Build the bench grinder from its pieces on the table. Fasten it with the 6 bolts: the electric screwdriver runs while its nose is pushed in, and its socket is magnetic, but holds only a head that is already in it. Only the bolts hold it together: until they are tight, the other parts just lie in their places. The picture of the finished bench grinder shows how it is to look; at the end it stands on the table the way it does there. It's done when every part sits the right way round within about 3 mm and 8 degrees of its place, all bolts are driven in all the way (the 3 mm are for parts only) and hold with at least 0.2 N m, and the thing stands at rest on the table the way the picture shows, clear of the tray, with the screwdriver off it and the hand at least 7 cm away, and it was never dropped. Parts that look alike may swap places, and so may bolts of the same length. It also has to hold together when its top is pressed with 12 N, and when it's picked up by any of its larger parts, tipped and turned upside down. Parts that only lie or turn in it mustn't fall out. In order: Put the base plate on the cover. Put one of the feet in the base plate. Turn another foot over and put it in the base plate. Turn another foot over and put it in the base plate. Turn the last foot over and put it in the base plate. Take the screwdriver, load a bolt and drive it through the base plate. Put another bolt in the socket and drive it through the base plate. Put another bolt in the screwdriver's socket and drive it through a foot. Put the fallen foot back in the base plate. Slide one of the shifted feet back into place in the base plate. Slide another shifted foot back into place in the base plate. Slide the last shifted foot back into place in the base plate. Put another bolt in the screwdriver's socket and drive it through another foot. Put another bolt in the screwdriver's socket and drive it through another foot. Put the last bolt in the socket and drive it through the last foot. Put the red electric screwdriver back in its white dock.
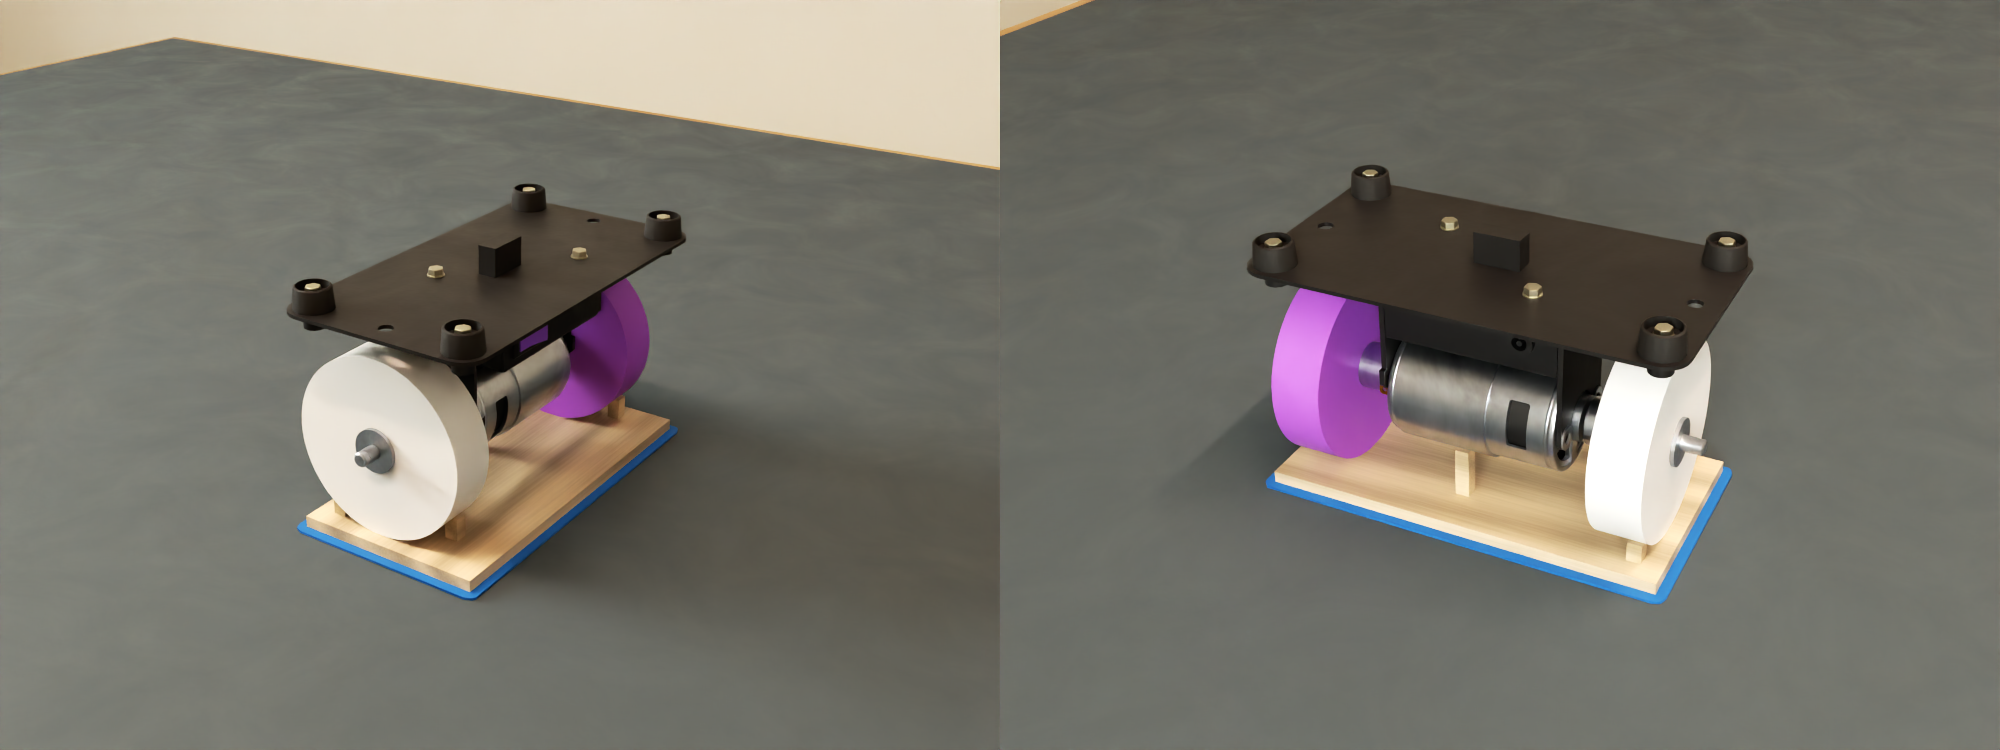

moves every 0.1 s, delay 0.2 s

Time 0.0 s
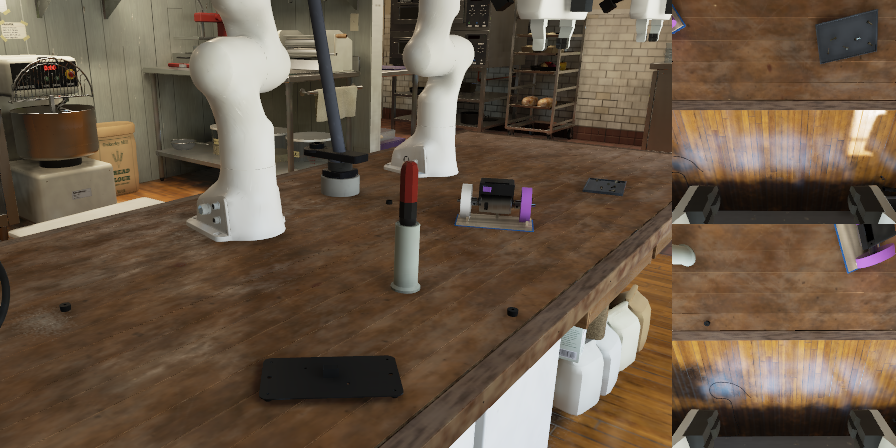C518 R585503500501600500565499576080e473433539 L668502589500600500565500576080e582432671

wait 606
R499501499500500500460
R496504496500500500460
R491508490500499500460
R485514482500498500466
R479518475500497500500
R473522469500495500500
R470523467500494500500
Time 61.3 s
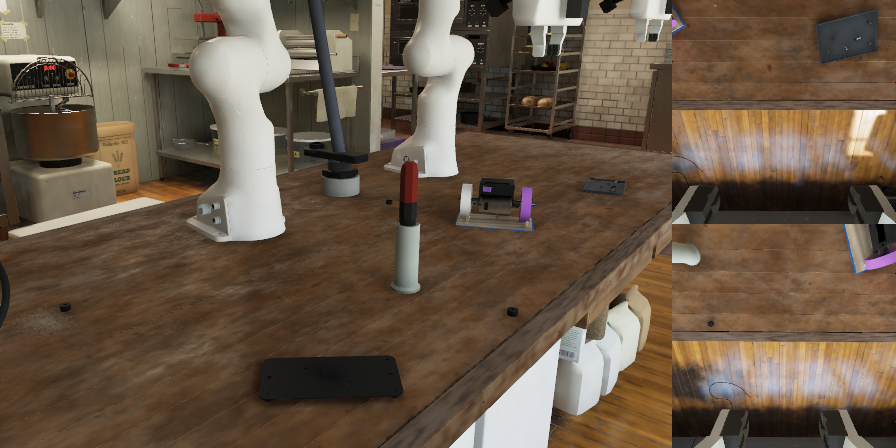C518 R582507496501600500564499577037e471433538 L668502589500600500565500576080e582432671

R470524466500494500500
R471524466500494500500
R470524466500494500500
R470523467500494500500
R470523468499493500500
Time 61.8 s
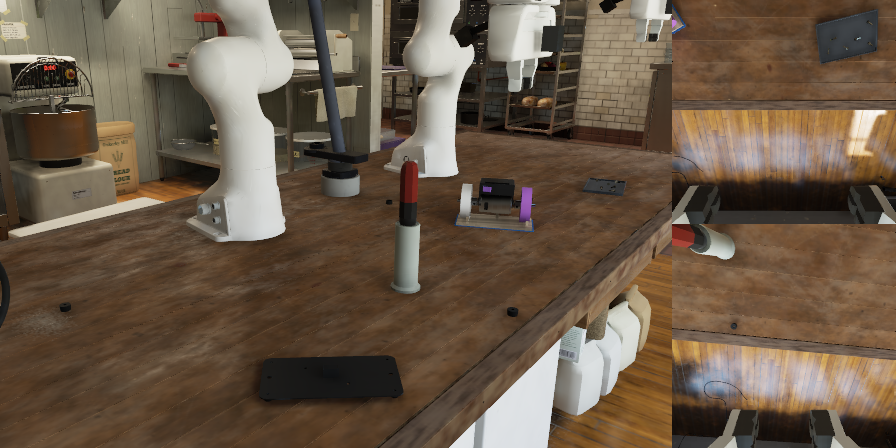C518 R567519478501600501555499583032e468432537 L668502589500600500565500576080e582432671

R470524468499492500500
R470522467500492500500
R470520467500493500500
R469521466499492500500
R468522466499492500500
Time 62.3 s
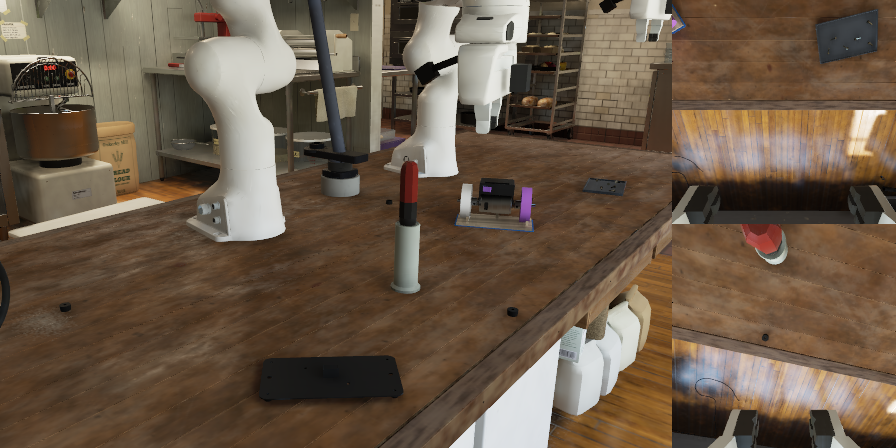C518 R551531461501600501543499590032e468433533 L668502589500600500565500576080e582432671

R469523465500492500500
R471522465500492500500
R471523466499492500500
R470522467499492500500
R470524469500492500500
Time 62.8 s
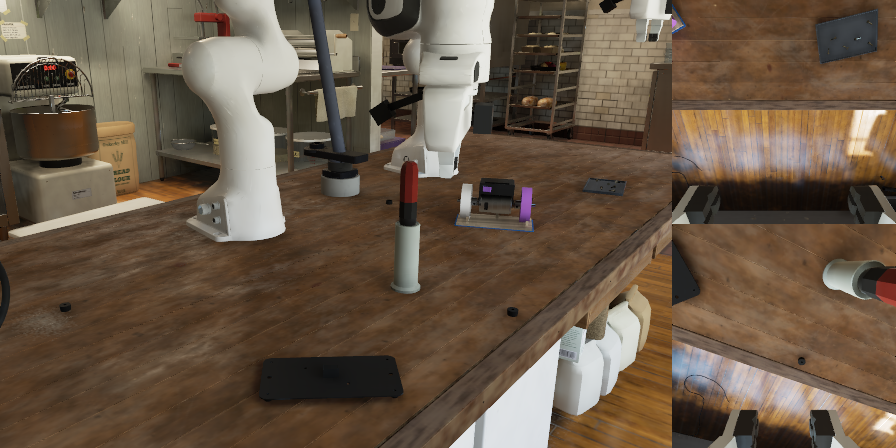C518 R534543443501600501528499596032e471435525 L668502589500600500565500576080e582432671

R470524468500493500500
R470525467499493500500
R470525466499493500500
R471526466499493500500
R472526466500494500500
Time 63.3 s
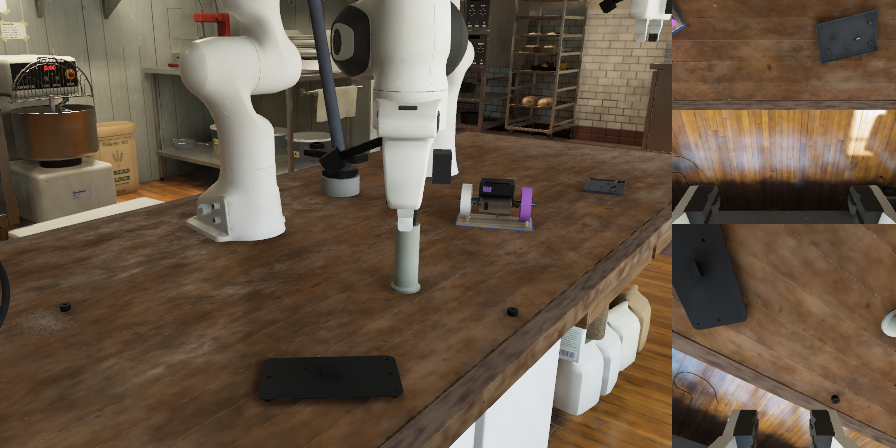C518 R518555425501600501514499599032e475440514 L668502589500600500565500576080e582432671

R472527467500494500500
R473530469499495500500
R476534474499495500500
R481536480499496500500
R487534486499497500500
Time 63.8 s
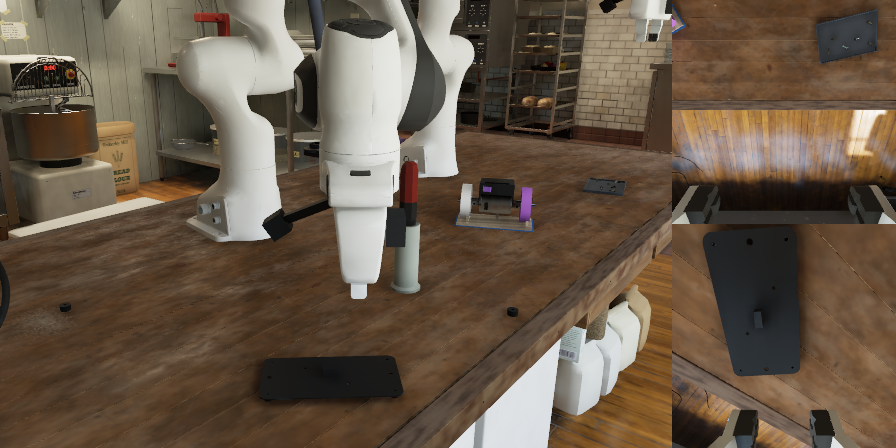C518 R503570408500600501501499600032e478450499 L668502589500600500565500576080e582432671

R493528492
R498520497
R500512499
hold
hold
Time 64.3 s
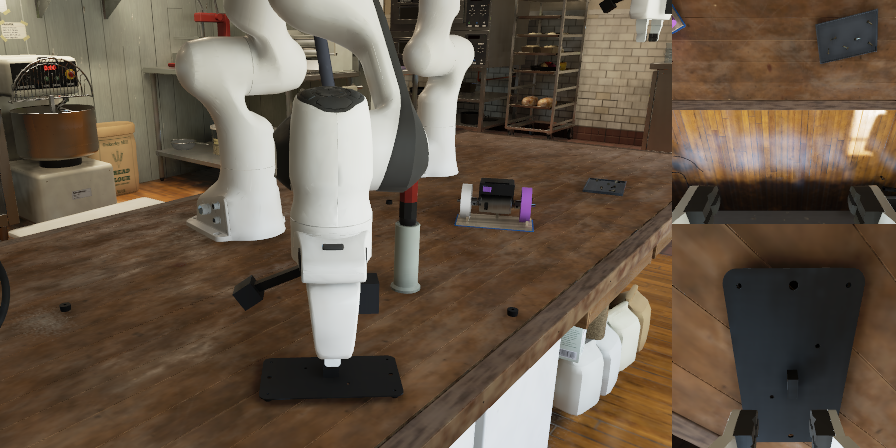C518 R497586401500600500497500600032e479460488 L668502589500600500565500576080e582432671

hold
hold
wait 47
R500501500
R499503502500499500500
R499506504
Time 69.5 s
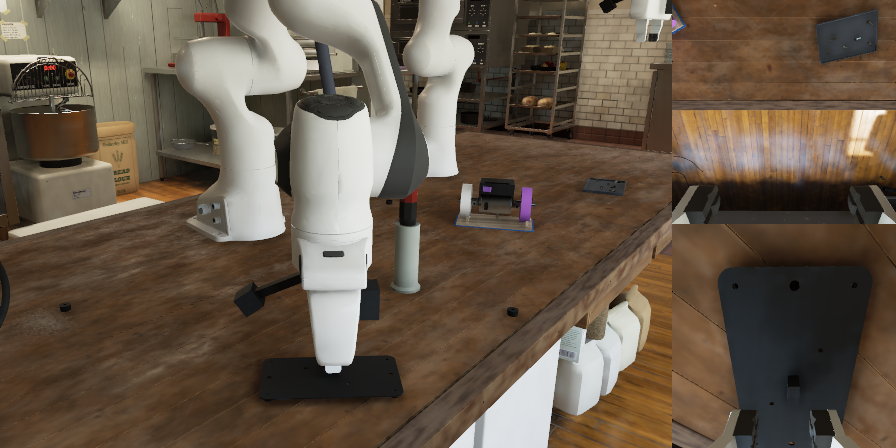C518 R497587401500600500497500600032e479460488 L668502589500600500565500576080e582432671

R499509505
R499511504
R499510502
R500507500
R501503499
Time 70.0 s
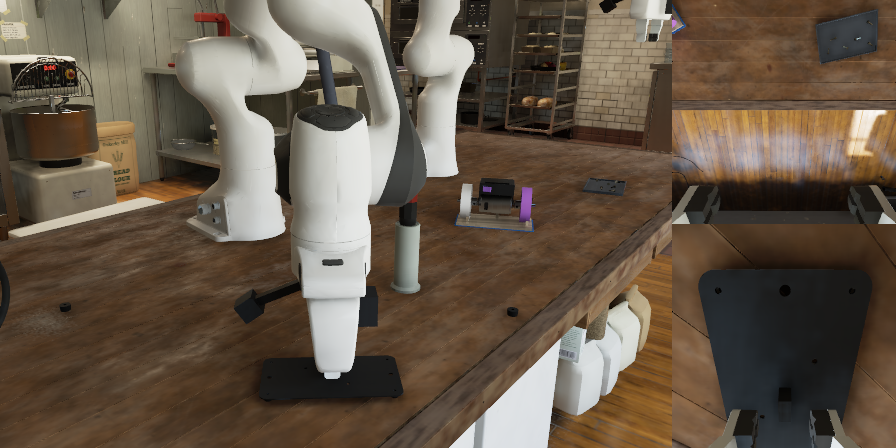C518 R496590403500600500496500600032e479462487 L668502589500600500565500576080e582432671

hold
hold
R500500500500500500468
hold
hold
hold
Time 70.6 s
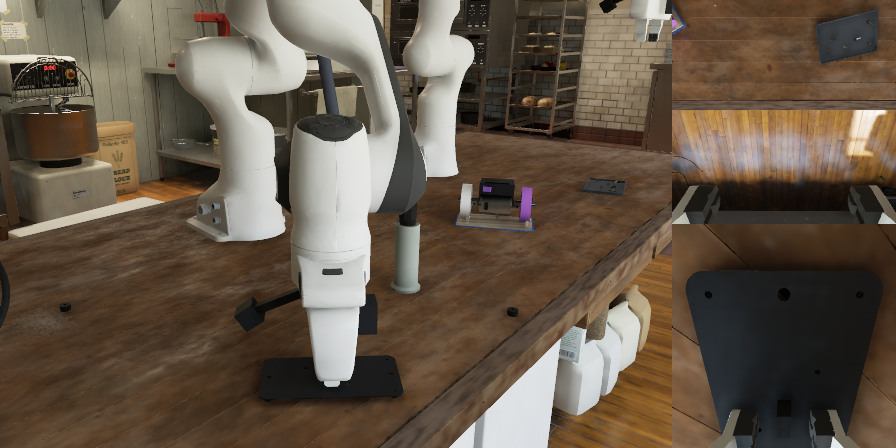C518 R496592403500600500496500600032e480463486 L668502589500600500565500576080e582432671

hold
hold
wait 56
R500498500
R500493500
R502484501500498500500
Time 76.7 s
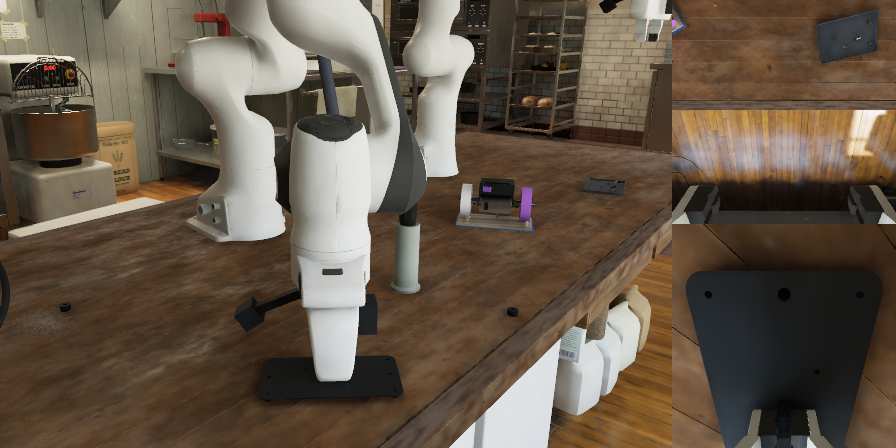C518 R496592403500600500496500600007e480463486 L668502589500600500565500576080e582432671

R508473504501496501500
R517468509502493502500
R526468515503489503500
R532471519504487504500
R535473522504485504500
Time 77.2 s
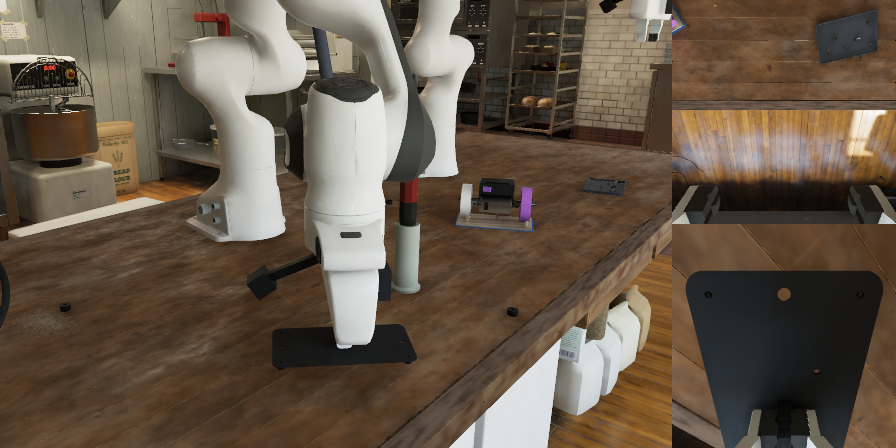C518 R501581405498600501488498599007e479457491 L668502589500600500565500576080e582432671

R536475524504484503500e508488519
R536478525504484503500
R535480527505484503500
R534481527505483502500
R533481528505482502500
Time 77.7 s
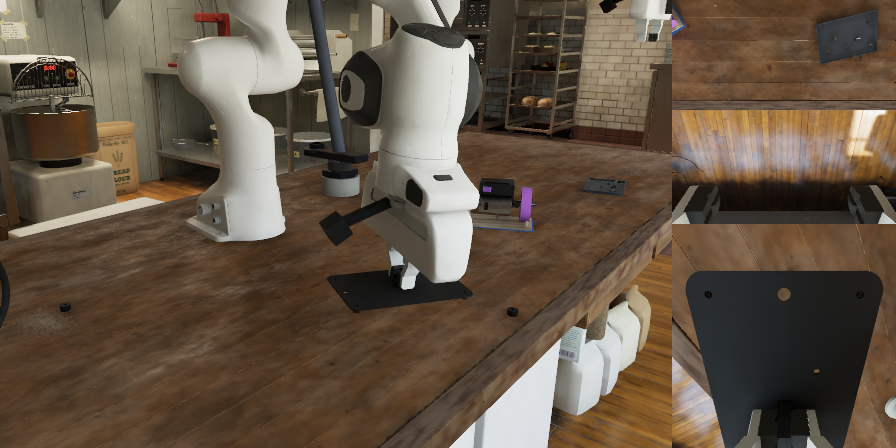C518 R519568418491599507461490592007e482450501 L668502589500600500565500576080e582432671

R531483529505481502500
R530485530506481501500
R528486530506481501500
R527487531506481500500
R527487532506480499500
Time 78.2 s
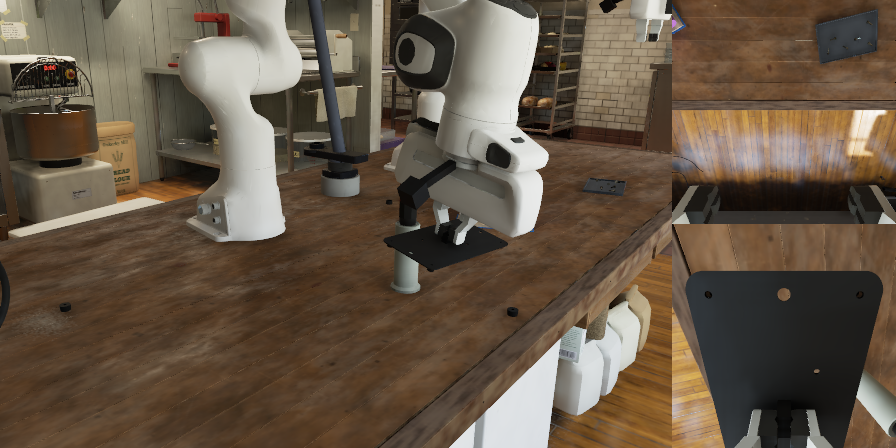C518 R536560433485598512433481572007e484446508 L668502589500600500565500576080e582432671

R525489533506480499500
R525489534505480499500
R524490535505480499500
R523491536505480498500
R523491536505480497500
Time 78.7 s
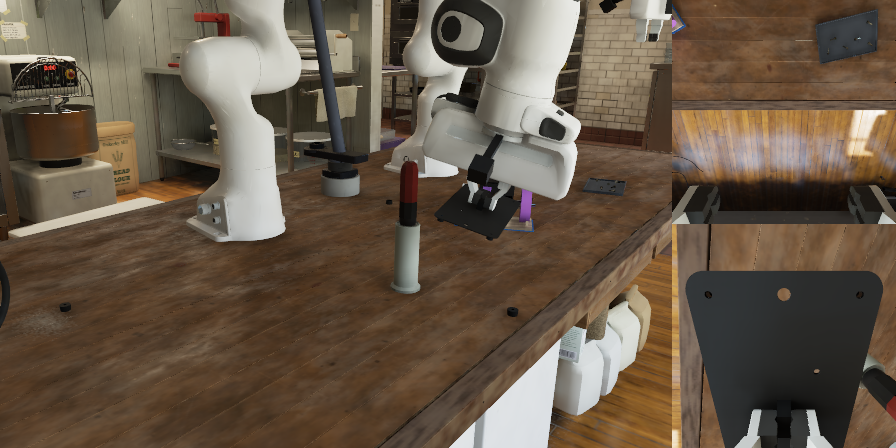C518 R550554451481597515411476540007e484444514 L668502589500600500565500576080e582432671

R523491537505480497500
R521493538505480497500
R521494537505480497500
R521495538504479496500
R520495539504479496500
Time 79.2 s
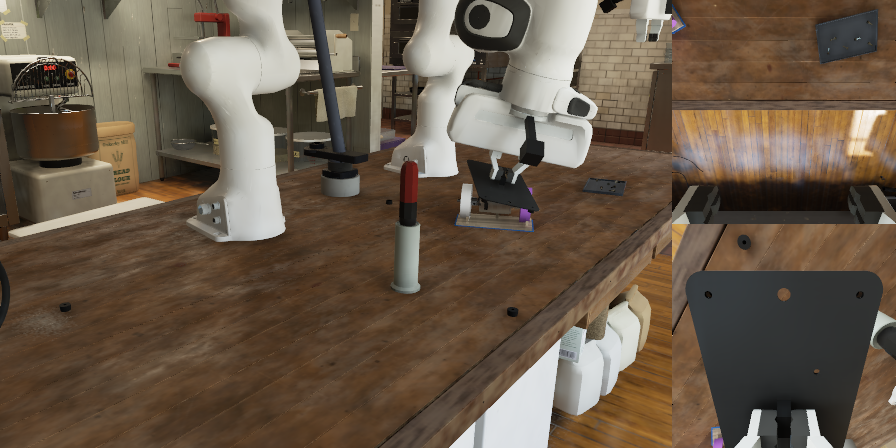C518 R561550470480597516402479501007e485441520 L668502589500600500565500576080e582432671

R518496539503480496500
R516498540503480496500
R516499541503480495500
R515499542502481494500
R514500543501481495500
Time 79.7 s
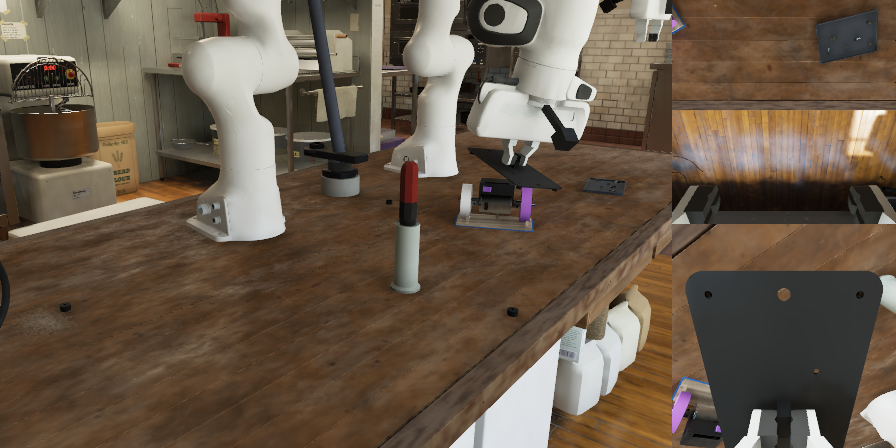C518 R572548493482597514409489459007e485439526 L668502589500600500565500576080e582432671

R514501543501481495500
R513503543501481495500
R511502544501481494500
R509503544500482494500
R508505543499483495500
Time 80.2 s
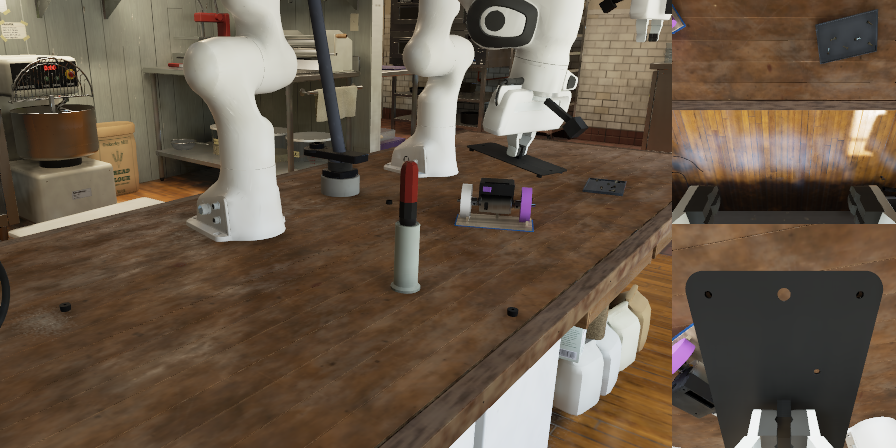C518 R579549516487599510429498430007e485438532 L668502589500600500565500576080e582432671

R506507543499483495500
R506509544499483495500
R505511546498485495500
R504514547498486496500
R502517544498487496500
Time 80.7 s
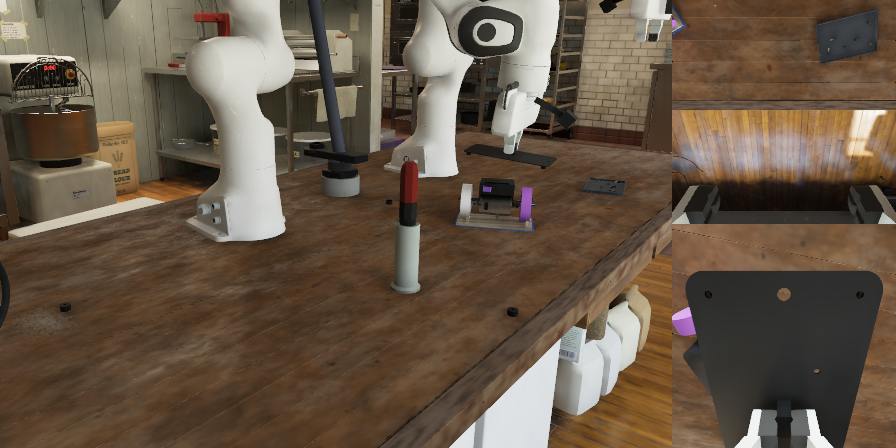C518 R583553537494600505452501412007e485438536 L668502589500600500565500576080e582432671

R501520538498488496500
R500520529499491497500
R500519516499494498500
R500516506
R500514501
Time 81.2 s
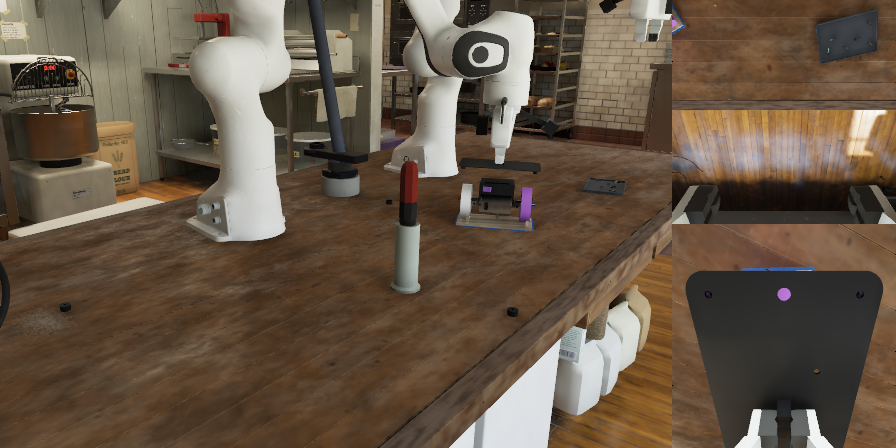C518 R583562557499600500471500404007e491440539 L668502589500600500565500576080e582432671

R500509500
hold
hold
hold
hold
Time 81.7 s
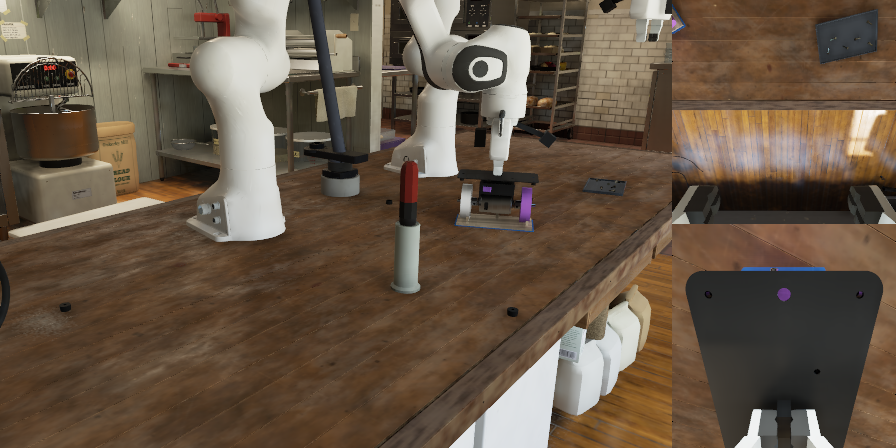C518 R583568557500600500472500404007e496443538 L668502589500600500565500576080e582432671

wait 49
R500501501
R500503501
R500504500500499500500
R500504500
R500504500
R500504500
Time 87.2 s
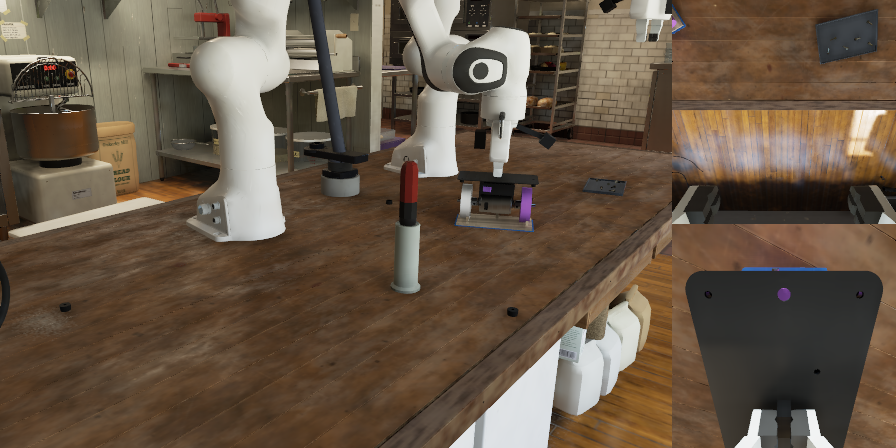C518 R583569557500600500473500404007e496443538 L668502589500600500565500576080e582432671

R500503500
R500502500
R500501500
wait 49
R499500500
hold
R500499500
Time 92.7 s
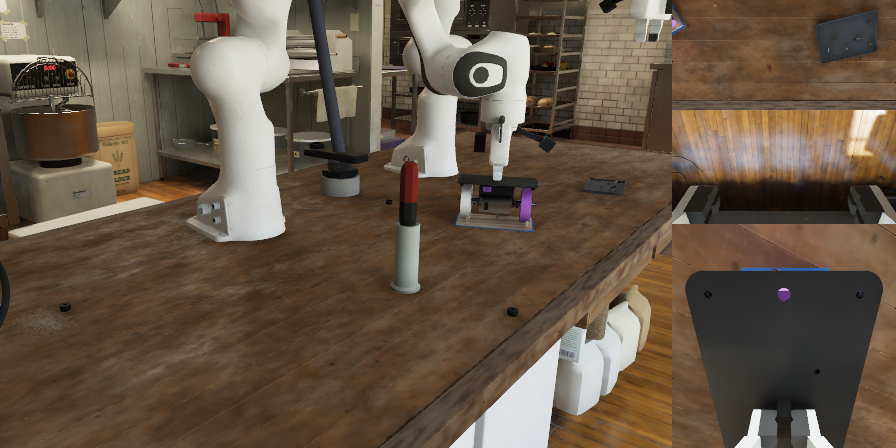C518 R583571558500600500473500404007e498444537 L668502589500600500565500576080e582432671

hold
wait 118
R500500499500500500517
hold
R500500500
hold
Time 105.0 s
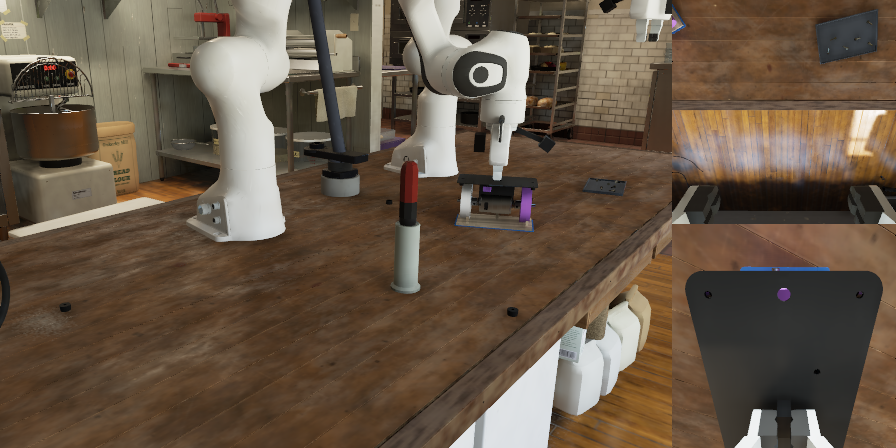C518 R583571557500600500473500404007e497444537 L668502589500600500565500576080e582432671

hold
hold
R500498500
R500493500
R500484501501500498508
R501474504501500496500
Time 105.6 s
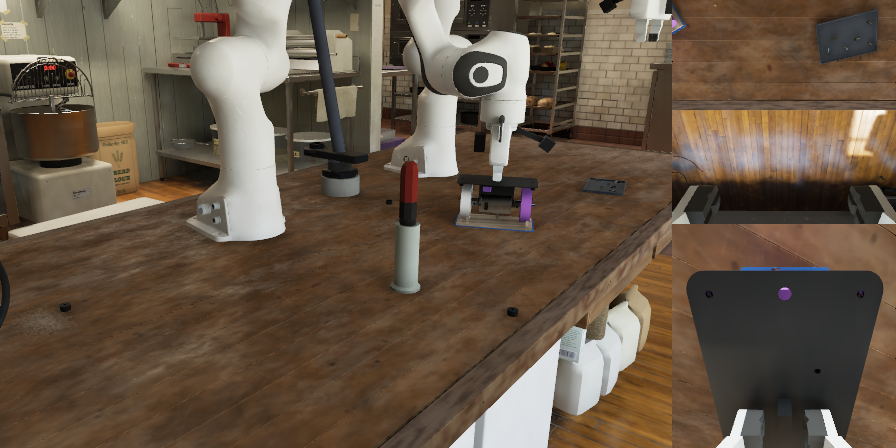C518 R583570557500600500473500404024e497444537 L668502589500600500565500576080e582432671

R500471513502500493500
R496477526503500489500
R488488536504500487500
R479499540505500486500
R471507537504500487500
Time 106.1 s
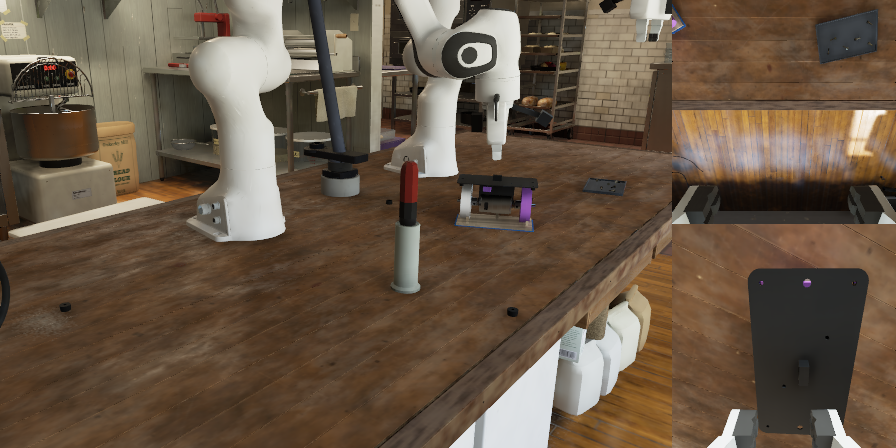C518 R583559563510599503473506404032e488438541 L668502589500600500565500576080e582432671

R465511534503500489500
R462513531503500492500
R460516527
R459519524500499500500
R458521520499499505500
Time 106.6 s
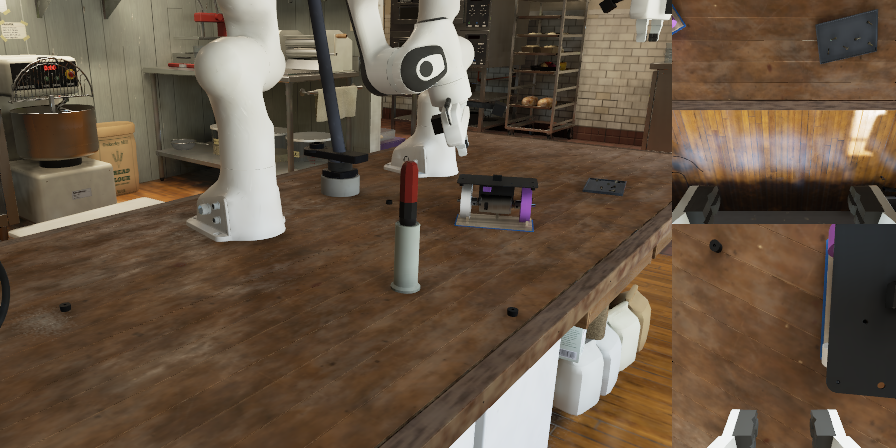C518 R568561582531595509475517405032e481435548 L668502589500600500565500576080e582432671

R456524517498499509500
R456525515497499512500
R457526513496500514500
R459528510496500514500
R464530507496500514500e518508509
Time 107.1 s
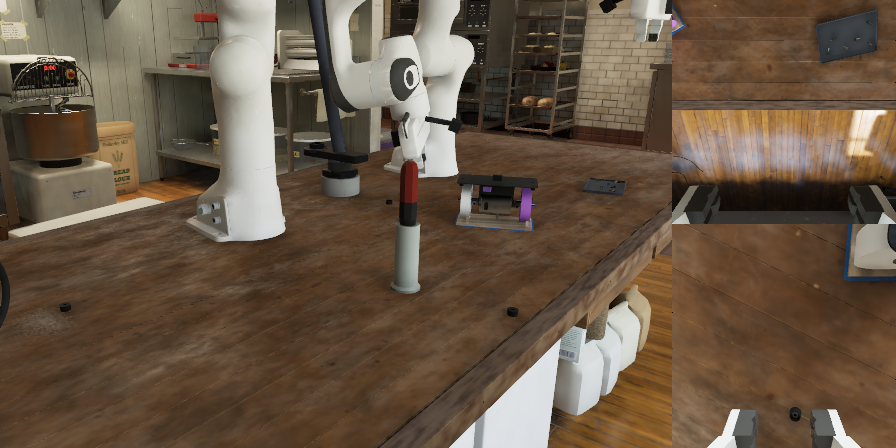C518 R545571592522597507474513404032e480436552 L668502589500600500565500576080e582432671

R475530505496500511500
R487526503497500508500
R495519501
R500511500
R500505500
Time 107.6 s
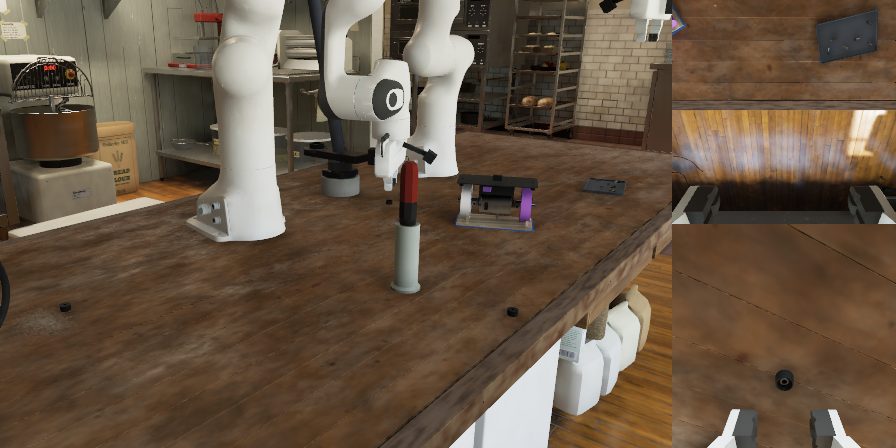C518 R530587596500600500472500404032e492441557 L668502589500600500565500576080e582432671

hold
R500500500
hold
hold
hold
hold
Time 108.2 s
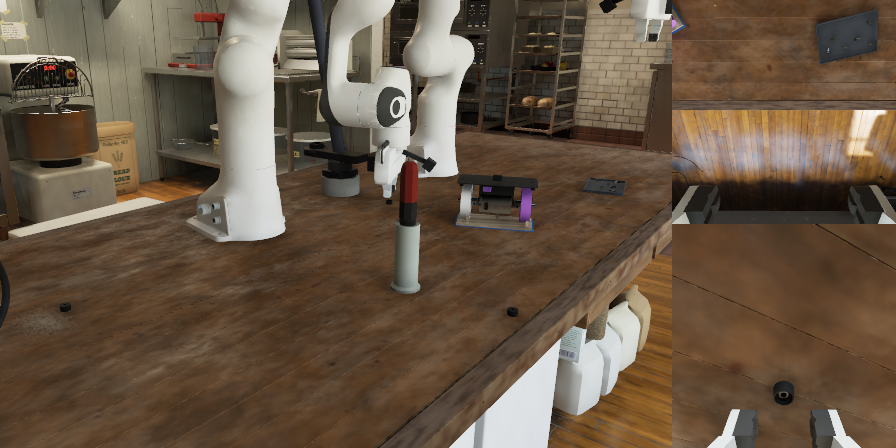C518 R530589596500600500472500404032e493442558 L668502589500600500565500576080e582432671

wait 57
R500501500
R500504500
R499507500
R499509500
R499510500
R499508500
R499506500
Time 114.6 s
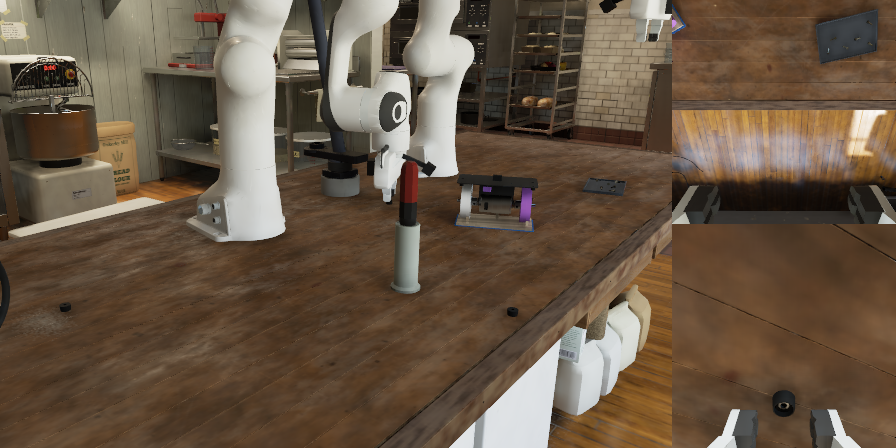C518 R530592596500600500472500404032e496444559 L668502589500600500565500576080e582432671

hold
hold
hold
R500500500500500500468
hold
hold
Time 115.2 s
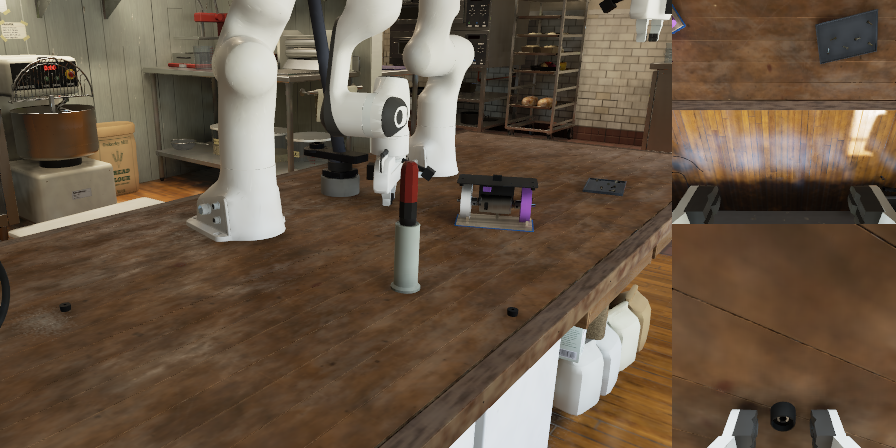C518 R529595596500600500472500404032e498446561 L668502589500600500565500576080e582432671

hold
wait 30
R500497500
R500491500
R503483499501500498500
R508474498502500494500
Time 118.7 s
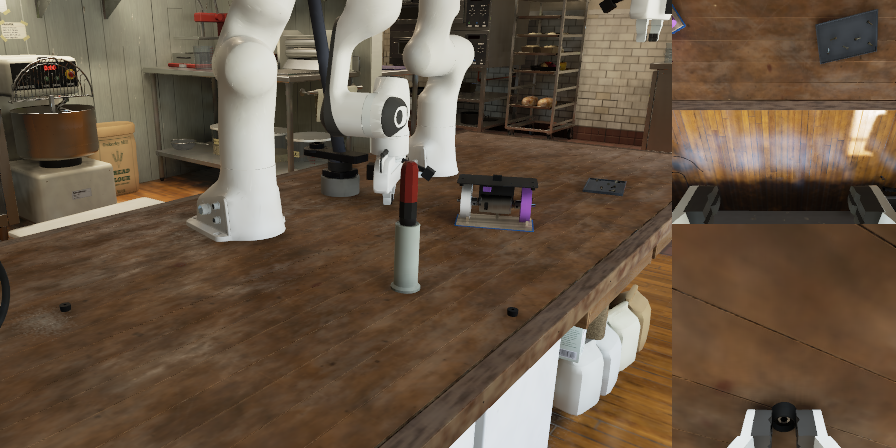C518 R529594596500600500472500404014e498445561 L668502589500600500565500576080e582432671

R515468495503500490500
R525466492504500487500
R532467489505500485500
R537469486505500486500
R536473483504500489500
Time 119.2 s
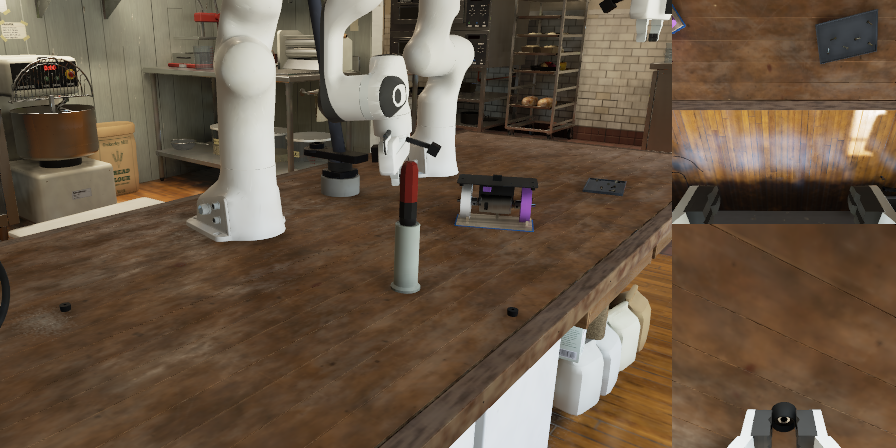C518 R536580594514599504473508404014e485438556 L668502589500600500565500576080e582432671

R530479482502500493500
R526481482501500496500
R523481483501500497500
R517484485
R511488487499501500500
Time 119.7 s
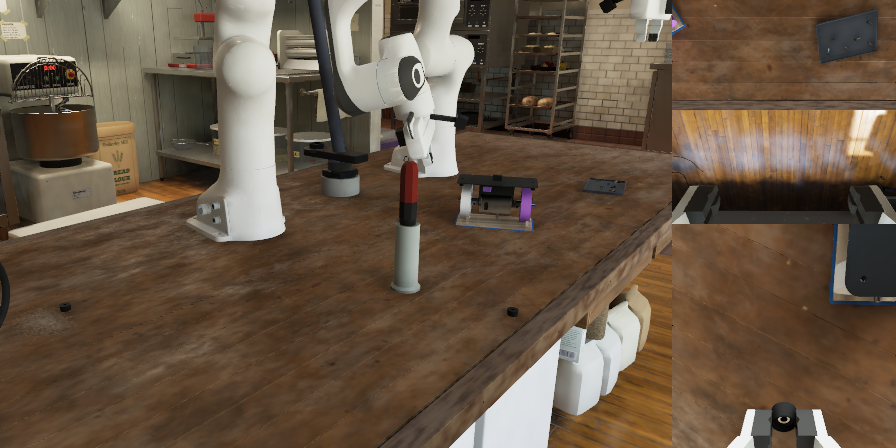C518 R552567585531595510476518405014e479435551 L668502589500600500565500576080e582432671

R508491488499501502500
R507491489499500503500
R506491489
R506490489499501502500
R507492489499501502500
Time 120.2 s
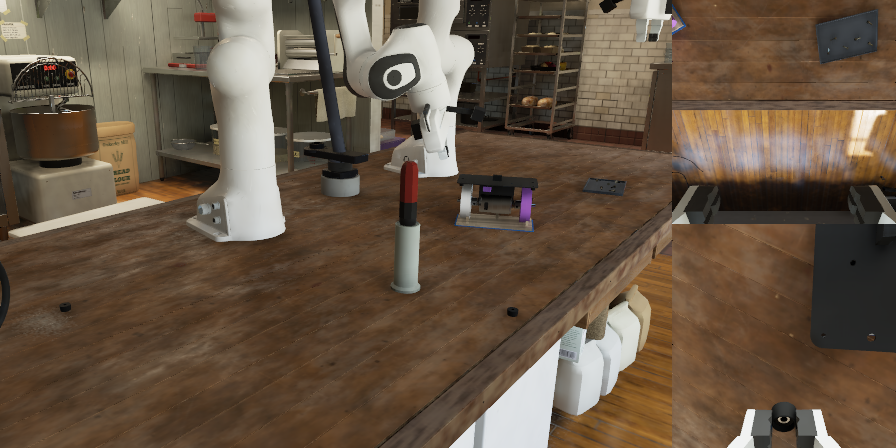C518 R559563579530595510476518405014e475434552 L668502589500600500565500576080e582432671

R509492484498500504500
R511491470497500509500
R510494459496500514500
R503500456496500516500
R497510463495500515500
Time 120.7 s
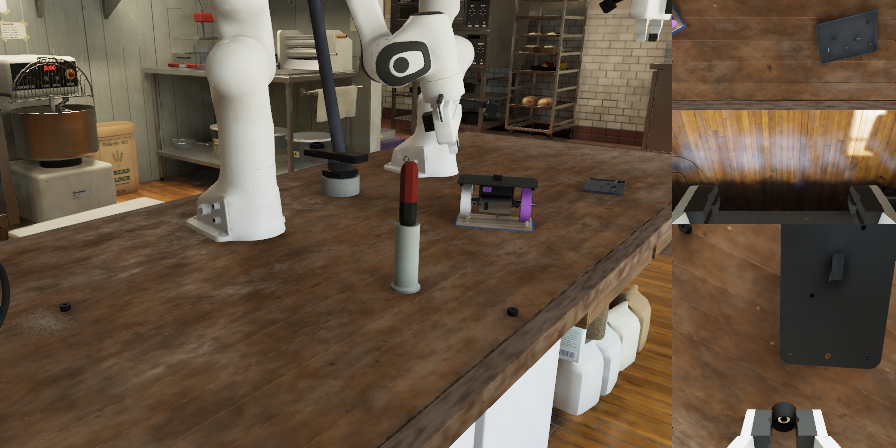C518 R563558569523597507474513404014e471433550 L668502589500600500565500576080e582432671

R497520478496500511500
R498524491497500507500
R499520498e519506492
R500512500
R500506501
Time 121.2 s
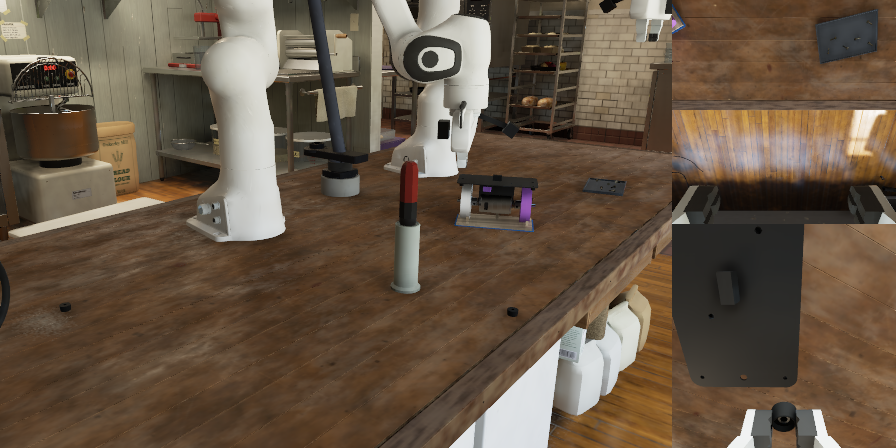C518 R563564554500600500473500404014e479435546 L668502589500600500565500576080e582432671

hold
hold
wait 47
R500501500
R500504500
R500506500
